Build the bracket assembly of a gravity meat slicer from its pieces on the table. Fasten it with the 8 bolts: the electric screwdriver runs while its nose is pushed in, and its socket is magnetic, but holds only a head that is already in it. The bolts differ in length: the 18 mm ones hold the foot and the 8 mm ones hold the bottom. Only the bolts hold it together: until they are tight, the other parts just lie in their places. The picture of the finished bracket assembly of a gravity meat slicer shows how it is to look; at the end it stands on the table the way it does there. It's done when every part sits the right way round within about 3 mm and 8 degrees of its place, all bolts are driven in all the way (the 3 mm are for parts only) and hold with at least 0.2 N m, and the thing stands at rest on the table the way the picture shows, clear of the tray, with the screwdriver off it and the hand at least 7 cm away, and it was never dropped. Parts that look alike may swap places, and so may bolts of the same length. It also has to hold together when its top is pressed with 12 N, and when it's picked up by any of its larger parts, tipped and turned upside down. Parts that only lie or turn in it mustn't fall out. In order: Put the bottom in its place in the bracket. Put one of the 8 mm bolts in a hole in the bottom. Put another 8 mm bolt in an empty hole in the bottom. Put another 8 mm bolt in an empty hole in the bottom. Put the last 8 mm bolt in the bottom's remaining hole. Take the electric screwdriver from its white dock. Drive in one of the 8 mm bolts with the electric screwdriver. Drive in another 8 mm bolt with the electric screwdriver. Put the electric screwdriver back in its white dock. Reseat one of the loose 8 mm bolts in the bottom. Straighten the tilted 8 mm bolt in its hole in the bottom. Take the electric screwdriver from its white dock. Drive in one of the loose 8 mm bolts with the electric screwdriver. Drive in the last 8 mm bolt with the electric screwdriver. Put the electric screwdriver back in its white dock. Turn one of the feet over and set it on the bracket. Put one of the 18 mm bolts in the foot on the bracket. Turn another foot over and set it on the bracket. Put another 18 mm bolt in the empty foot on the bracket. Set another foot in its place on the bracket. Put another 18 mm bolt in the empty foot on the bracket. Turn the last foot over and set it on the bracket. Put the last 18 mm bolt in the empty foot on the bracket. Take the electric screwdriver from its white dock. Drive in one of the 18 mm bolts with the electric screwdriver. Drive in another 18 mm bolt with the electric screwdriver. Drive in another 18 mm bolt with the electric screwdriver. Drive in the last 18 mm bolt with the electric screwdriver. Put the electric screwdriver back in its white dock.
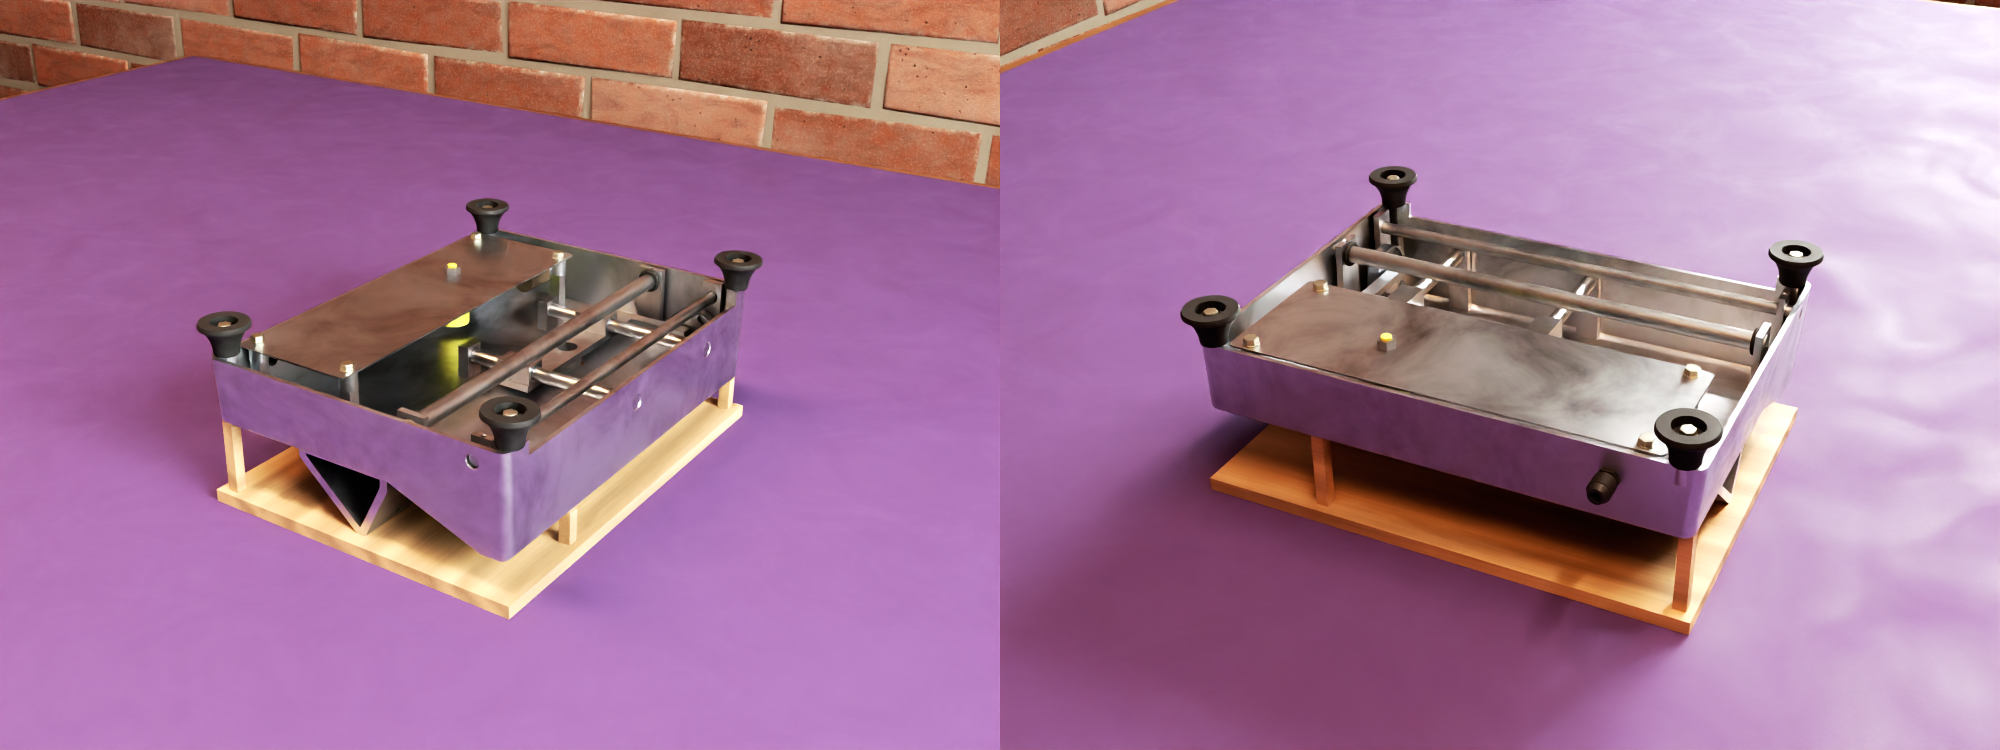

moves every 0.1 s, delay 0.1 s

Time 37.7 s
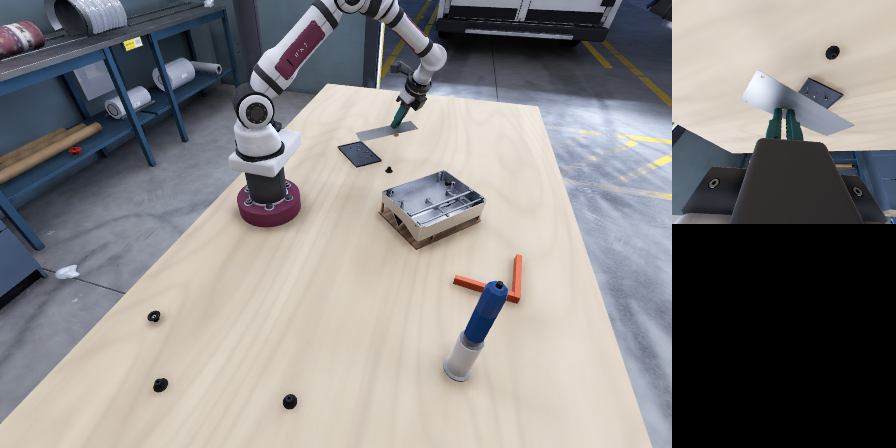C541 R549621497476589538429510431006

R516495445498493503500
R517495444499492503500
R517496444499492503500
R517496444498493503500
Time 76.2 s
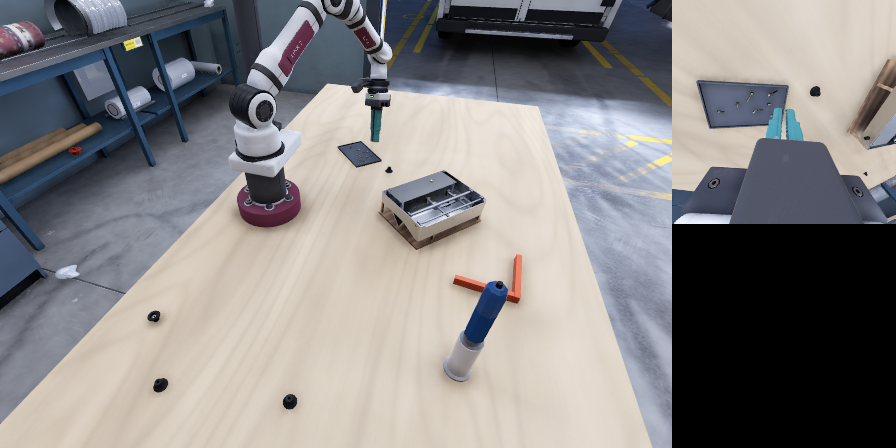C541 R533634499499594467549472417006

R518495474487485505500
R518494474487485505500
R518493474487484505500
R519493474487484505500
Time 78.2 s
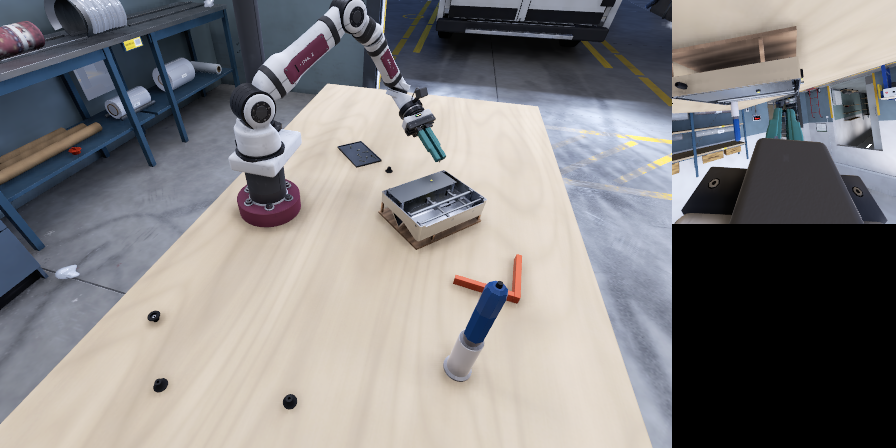C541 R573620448541544420591482537006

R517495480489485505500
R515498483491488504500
R511507488493491502500
R507513493496494501500
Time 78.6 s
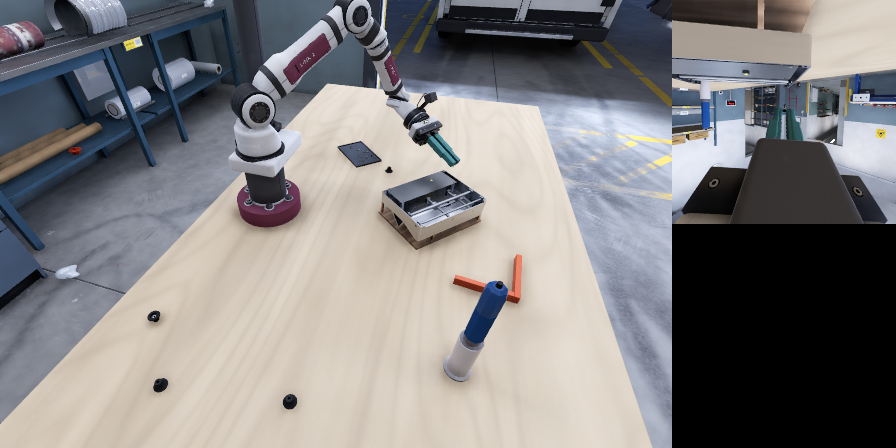C541 R580619440553536423583495555006

R503514497498497501500
R502512499
R501509500
R501507500
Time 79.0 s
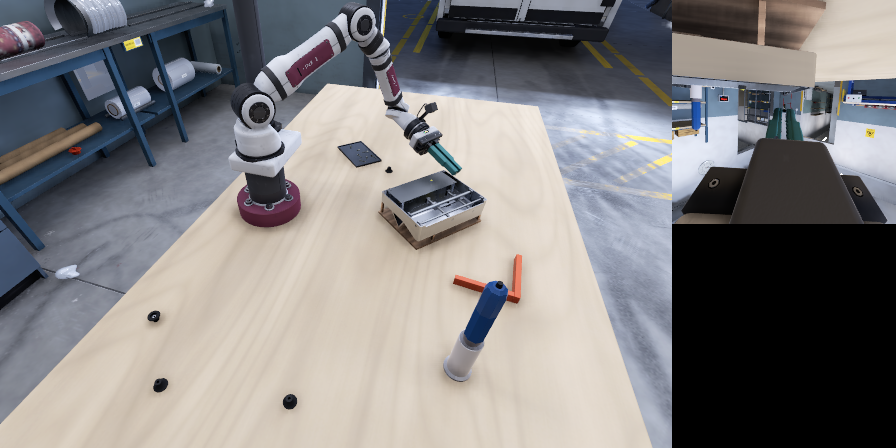C541 R581625438556534424581497558006

R500505500
R499503500
R499502500
R499501499
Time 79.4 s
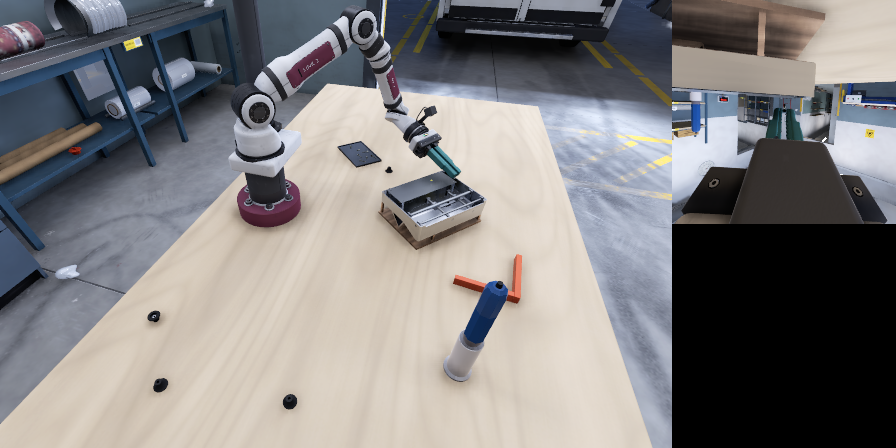C541 R581626438556534424581497559006

R500501499
hold
R500501500
hold
hold
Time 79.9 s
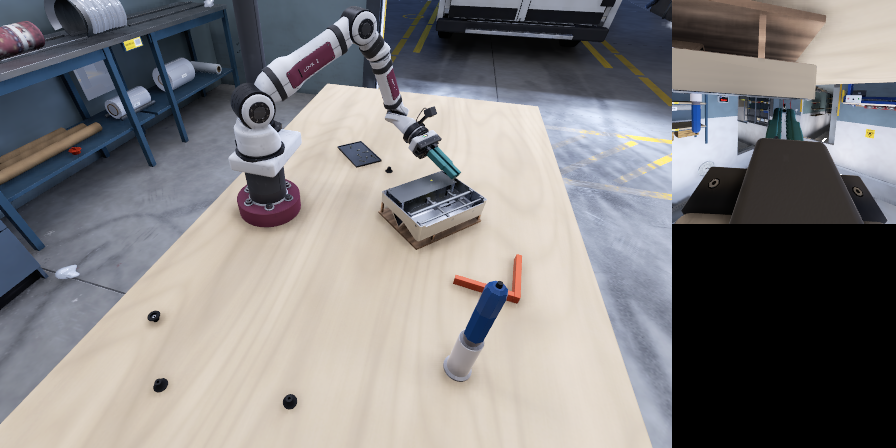C541 R581626438556534424581497559006

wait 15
R500502499
R500503498
R500503498
R500502499
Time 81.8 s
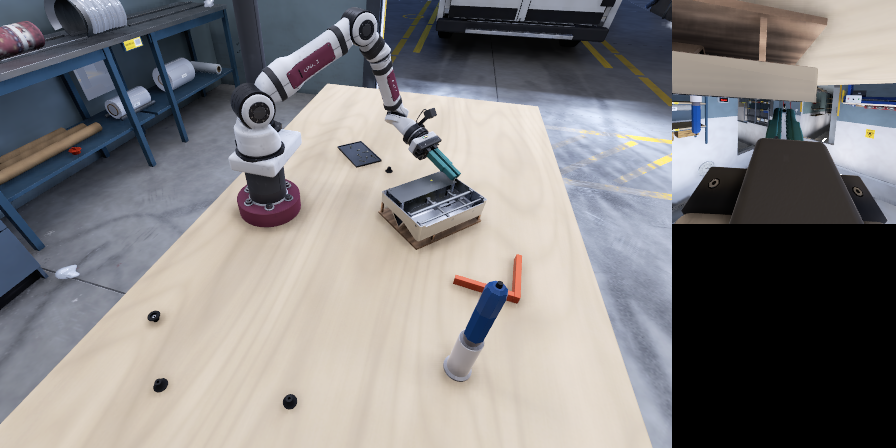C541 R581627438556534424581497559006

hold
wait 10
R500501500
R500502500
R500503500
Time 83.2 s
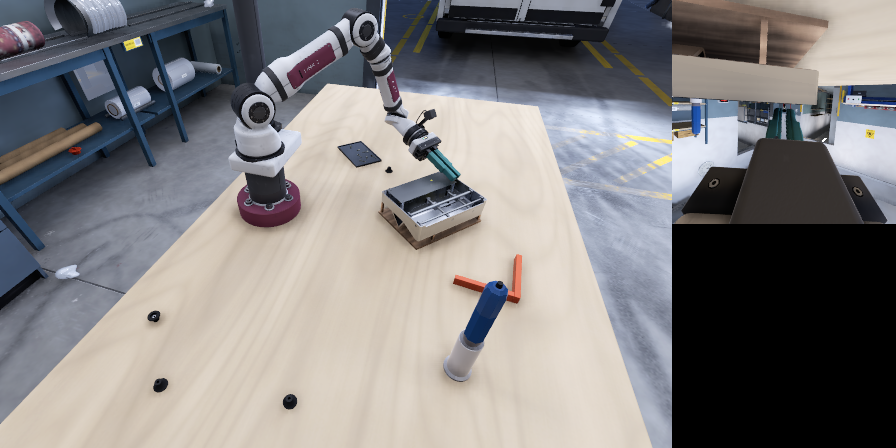C541 R581628438556534424581497559006

hold
R500501500
R500501500
hold
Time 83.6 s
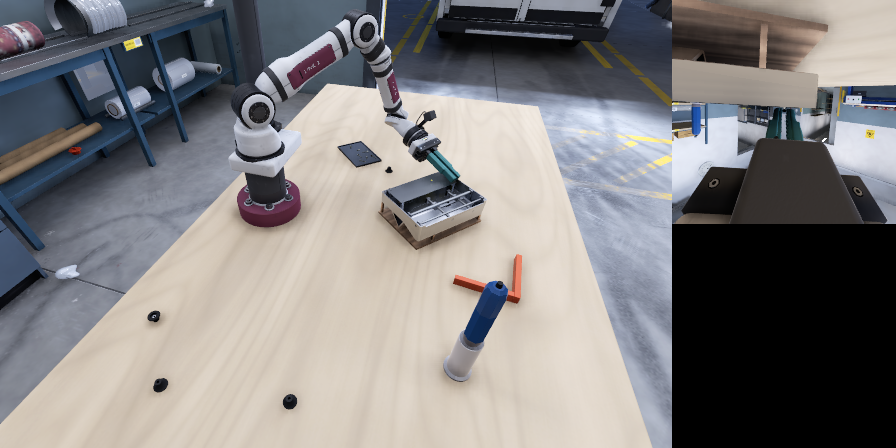C541 R581629438556534424581497559006

R500501500
hold
R500501500
R500501500
R500501500
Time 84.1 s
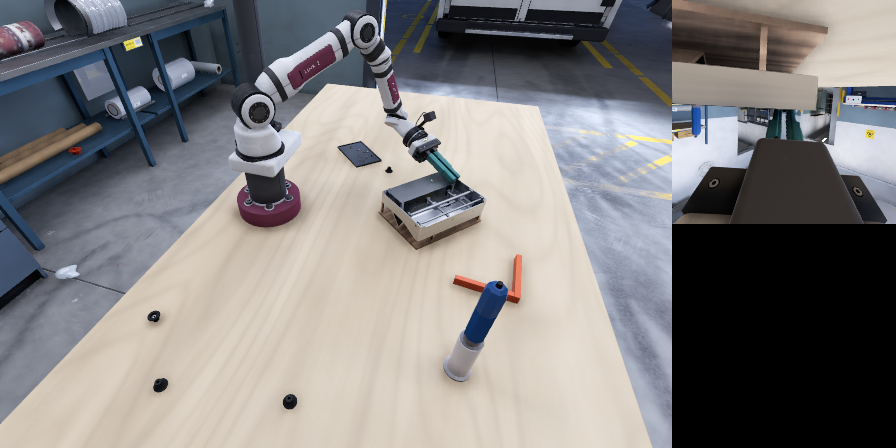C541 R581629438556534424581497559006

R500501500
hold
R500502500
hold
R500501500
hold
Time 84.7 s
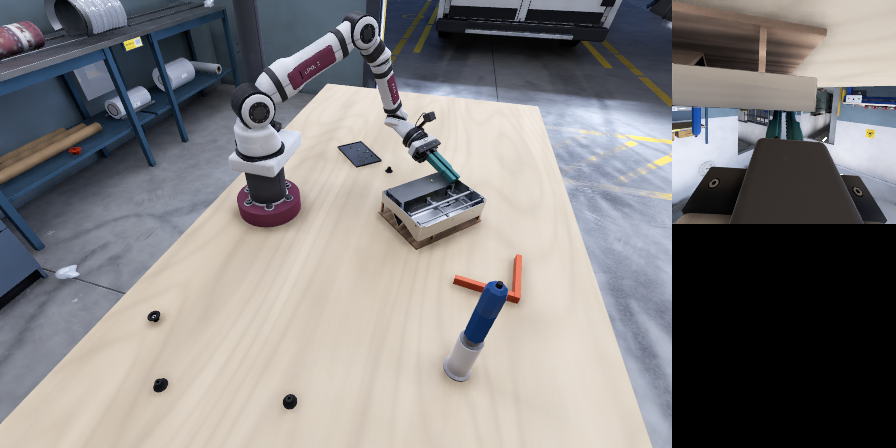C541 R581629438556534424581497558006

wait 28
R501501499
hold
hold
hold
hold
hold
hold
hold
hold
hold
hold
R500501500
hold
hold
hold
hold
hold
hold
hold
hold
hold
hold
hold
hold
hold
R500500500500500500514
R500500500500500500505
hold
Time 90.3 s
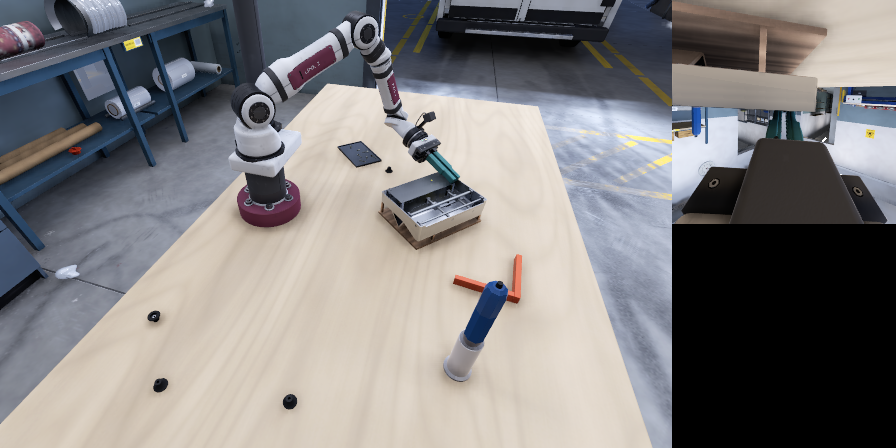C541 R581629438556534424581497558006

hold
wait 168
R500499500
R500498500
R500495500
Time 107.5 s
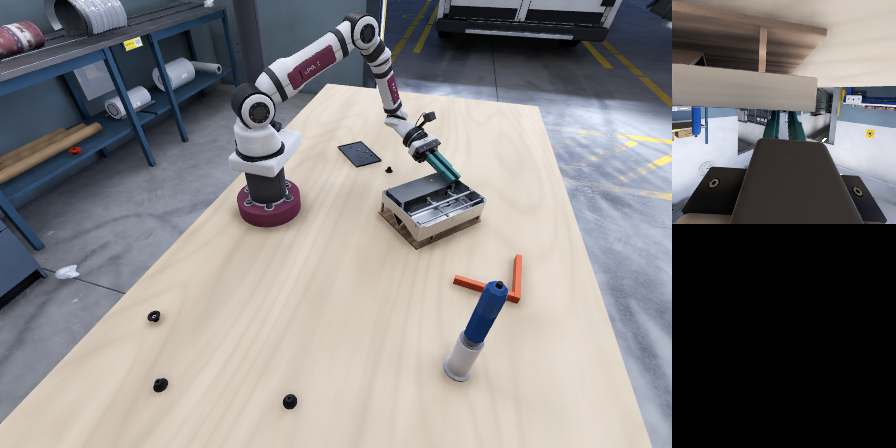C541 R581629438556534424581497558011

R500493500
R500489501
R499485503500499501509
R494486508501496504500
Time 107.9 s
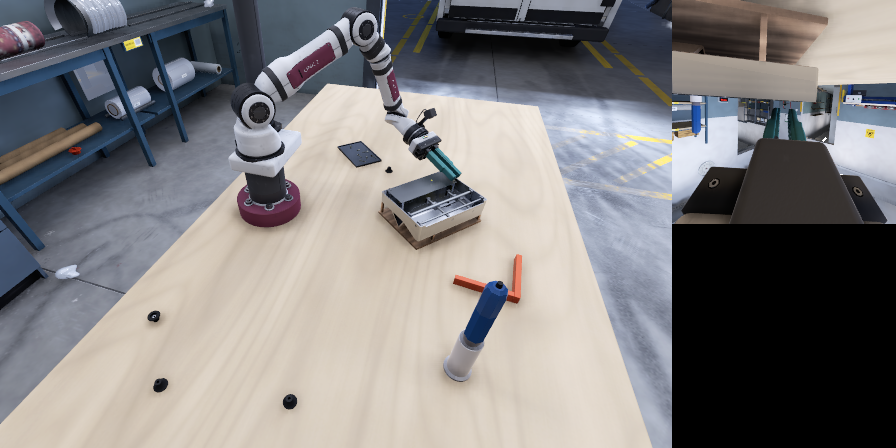C541 R581626438556534424581497559011

R489491515502493507500
R485496522502490510500
R481499527502488513500
R479501529503486514500
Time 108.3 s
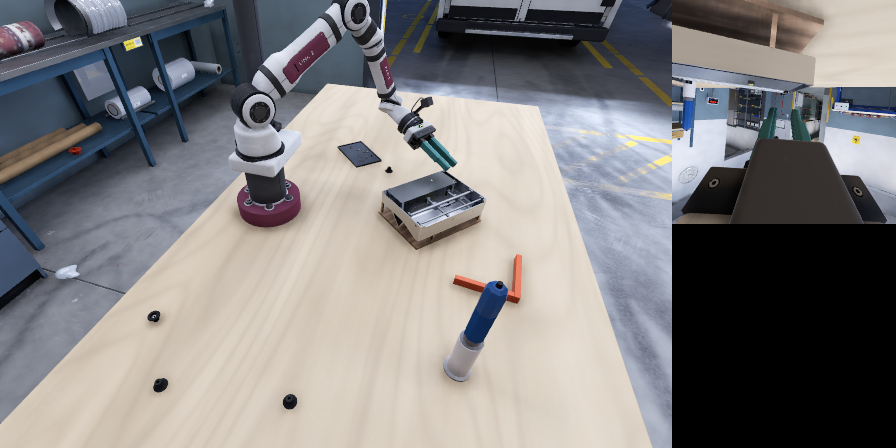C541 R577622444559541431575503566020

R479502530504486515500
R478503531504486515500
R477504531503486515500
R477504530503486514500
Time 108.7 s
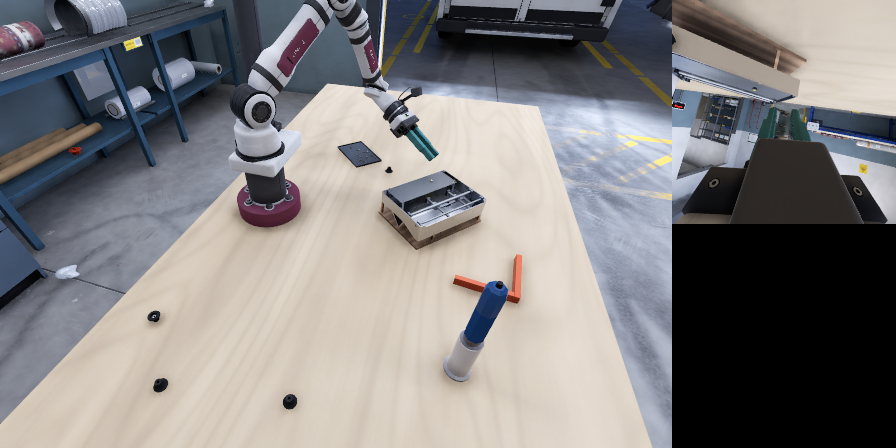C541 R567623458562558447556514582020

R478503530504486515500
R479503531504486515500
R479505532504486515500
R477506532504486515500
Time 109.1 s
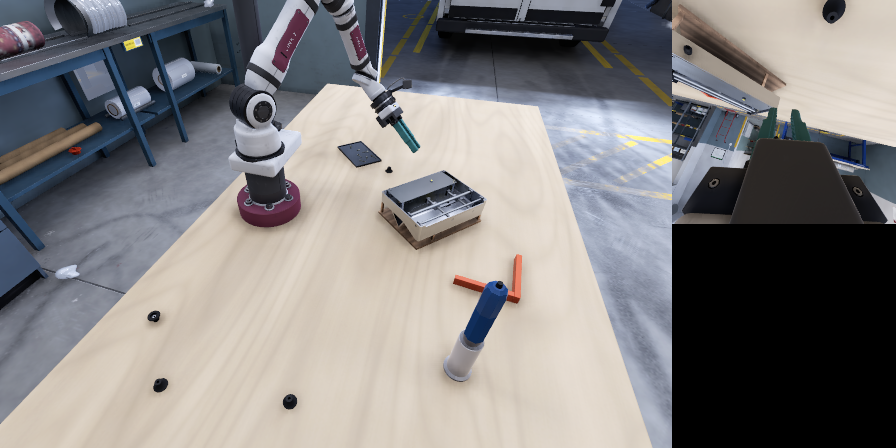C541 R558624471559572462535520592020

R476507532504486515500
R475507532504486515500
R476508533504485515500
R476508532504485515500
